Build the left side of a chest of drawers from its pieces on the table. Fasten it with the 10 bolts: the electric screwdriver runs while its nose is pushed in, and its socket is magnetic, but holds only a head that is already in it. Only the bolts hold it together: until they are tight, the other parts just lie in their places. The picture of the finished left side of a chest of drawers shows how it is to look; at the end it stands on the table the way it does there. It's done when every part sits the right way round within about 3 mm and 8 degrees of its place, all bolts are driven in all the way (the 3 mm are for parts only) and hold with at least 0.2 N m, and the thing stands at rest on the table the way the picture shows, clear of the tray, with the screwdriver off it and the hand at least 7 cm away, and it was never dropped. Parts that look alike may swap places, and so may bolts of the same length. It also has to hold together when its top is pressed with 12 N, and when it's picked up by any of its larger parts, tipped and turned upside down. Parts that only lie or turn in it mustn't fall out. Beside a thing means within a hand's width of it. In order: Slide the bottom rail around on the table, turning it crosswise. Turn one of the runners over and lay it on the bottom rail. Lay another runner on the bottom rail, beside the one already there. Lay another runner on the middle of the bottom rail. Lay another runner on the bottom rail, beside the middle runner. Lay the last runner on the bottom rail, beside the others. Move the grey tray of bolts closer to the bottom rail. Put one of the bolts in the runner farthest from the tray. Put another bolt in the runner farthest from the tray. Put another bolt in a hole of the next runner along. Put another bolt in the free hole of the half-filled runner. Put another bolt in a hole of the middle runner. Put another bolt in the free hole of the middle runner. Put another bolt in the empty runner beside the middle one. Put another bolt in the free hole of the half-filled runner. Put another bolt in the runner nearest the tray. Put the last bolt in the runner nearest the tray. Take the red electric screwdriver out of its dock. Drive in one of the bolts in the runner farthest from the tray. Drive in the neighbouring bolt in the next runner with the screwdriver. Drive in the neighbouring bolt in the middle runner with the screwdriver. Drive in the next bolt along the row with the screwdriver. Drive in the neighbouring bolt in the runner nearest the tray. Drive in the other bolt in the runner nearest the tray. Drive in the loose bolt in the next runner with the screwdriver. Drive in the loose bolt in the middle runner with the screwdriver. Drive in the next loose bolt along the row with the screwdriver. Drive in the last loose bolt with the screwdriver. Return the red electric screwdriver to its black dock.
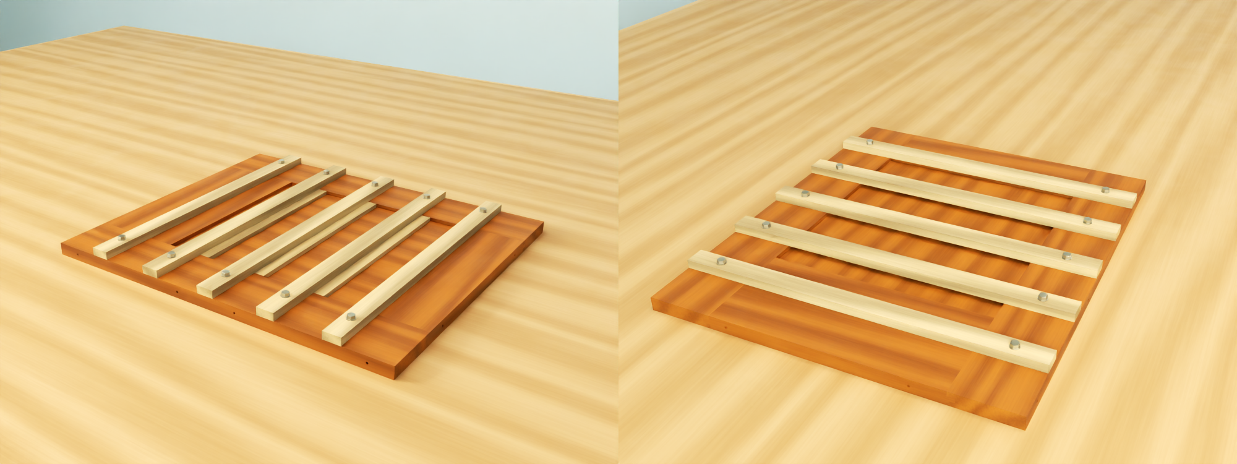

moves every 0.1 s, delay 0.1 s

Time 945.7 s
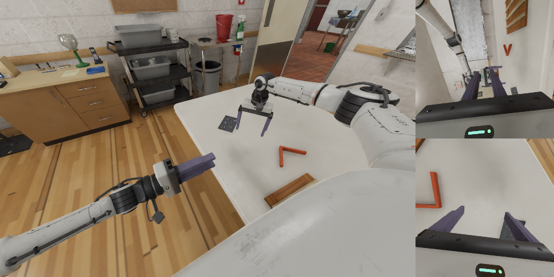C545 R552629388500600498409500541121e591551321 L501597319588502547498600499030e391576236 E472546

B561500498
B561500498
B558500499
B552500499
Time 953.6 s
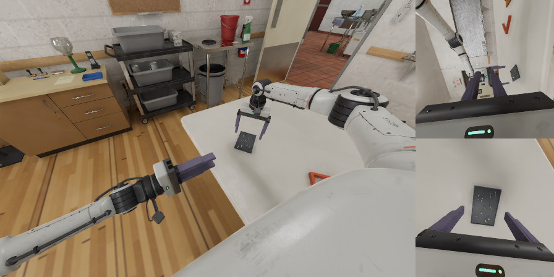C545 R551639389500600498409501541121e586555324 L501597319588502547498600499030e389576239 E472546

R499521501
R500516500
R501511500
R500509500
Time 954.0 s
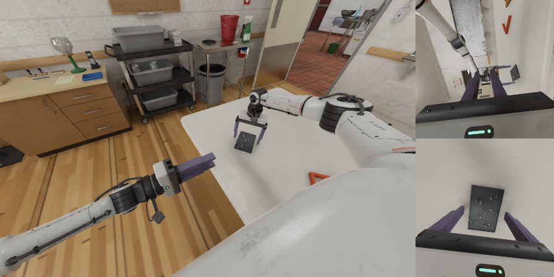C545 R551648389500600498409501541121e584559325 L501597319588502547498600499030e389576239 E472546

R499506500
R500504500
R500502500
R500501500
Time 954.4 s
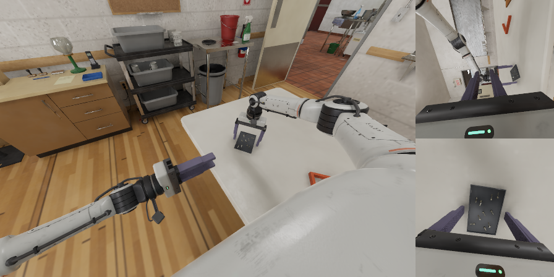C545 R551650389500600498409501541121e583560325 L501597319588502547498600499030e389576239 E472546

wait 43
R500500500500500500460
R500500500500500500460
R500500500500500500460
hold
R500500500500500500460
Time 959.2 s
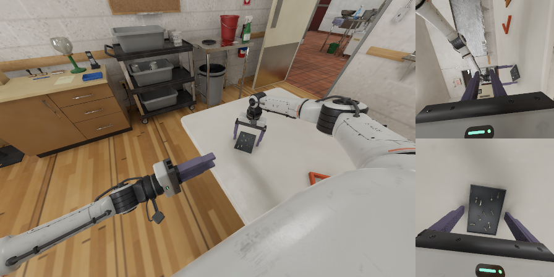C545 R551650389500600498409501541119e583560325 L501597319588502547498600499030e389576239 E472546

R500500500500500500460
R500499500500500500490
R500496500500500499490
R500491500500500500490
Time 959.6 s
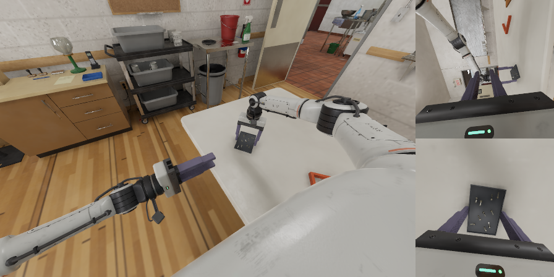C545 R551650389500600498409501541096e583560324 L501597319588502547498600499030e389576238 E472546

R500482499500498500500
R500476498501495500500
R501476494501489500500
R503484488500483500500
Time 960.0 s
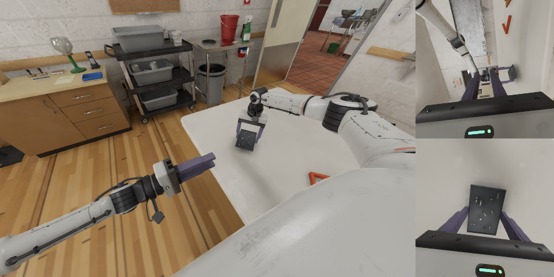C545 R551643387501600499406501533096e587556323 L501597319588502547498600499030e389576238 E472546

R504492485500478500500
R505496482500475500500
R505497481499473501500
R505497481499473500500
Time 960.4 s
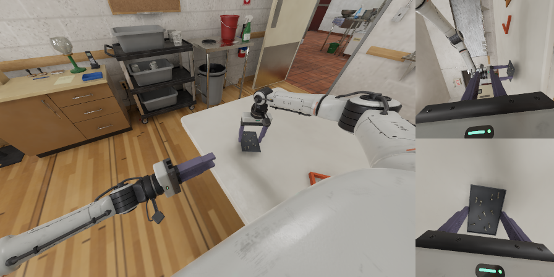C546 R553642381501600499400501501096e593555320 L501597319588502547498600499030e389576238 E472546

R504497481500473500500
R504497481500473500500
R505497481500473500500
R506497481500473500500
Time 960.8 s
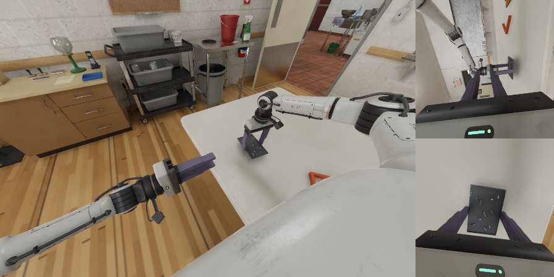C545 R555642371501600500411501455096e601552315 L501597319588502547498600499030e389576238 E472546

R506497481499473500500
R505497481499473500500
R505497481500473500500
R505497481500473500500
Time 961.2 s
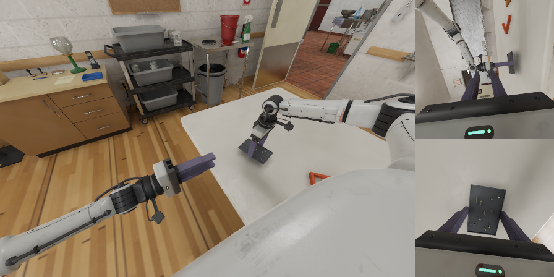C545 R557642364502600500433501426096e605551312 L501597319588502547498600499030e389576238 E472546

R505497481500473500500
R505497481500472500500
R505497481499472500500
R505496481499473500500
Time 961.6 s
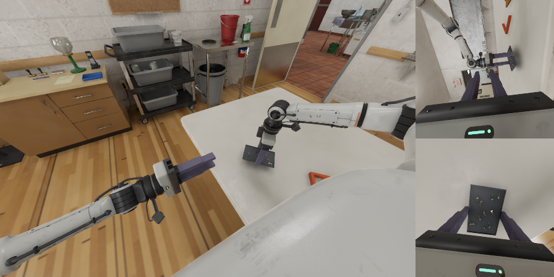C545 R560642355501600501470501405096e610549307 L501597319588502547498600499030e389576238 E472546

R505497481500474500500
R505497481500473500500
R505497481499473499500
R505497482500473500500
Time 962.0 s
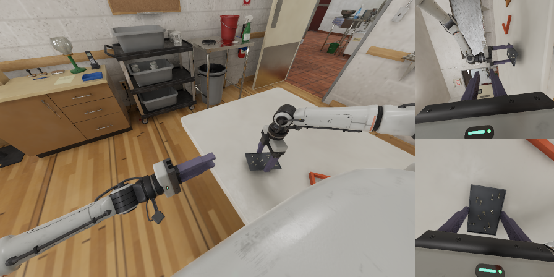C545 R563642347501600501511501401096e614546302 L501597319588502547498600499030e389576238 E472546

R505497481500473500500
R506497481500473500500
R505497481499473500500
R505497481499473500500
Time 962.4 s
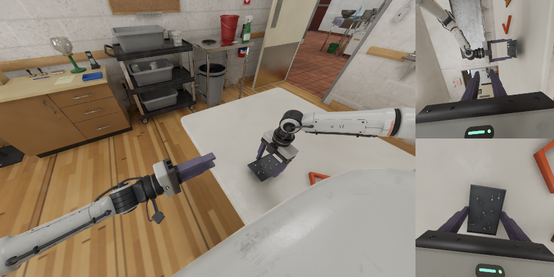C545 R566642337500600501555501417096e619543296 L501597319588502547498600499030e389576238 E472546

R505497481500473500500
R505497481500473500500
R504497482500475500500
R504497484500478499500
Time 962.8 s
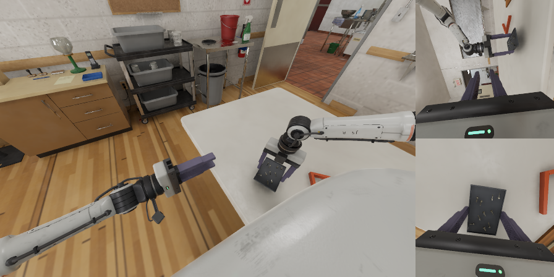C545 R568642331500600502581501442096e621540293 L501597319588502547498600499030e389576238 E472546

R503498488500483499500
R502498493499489500500
R500497497
R500496499500499500500
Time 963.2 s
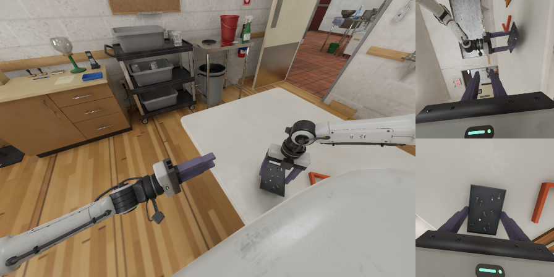C545 R569642326500600501592501462096e622538290 L501597319588502547498600499030e389576238 E472546

hold
R500497500
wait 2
B495500500
B483500501
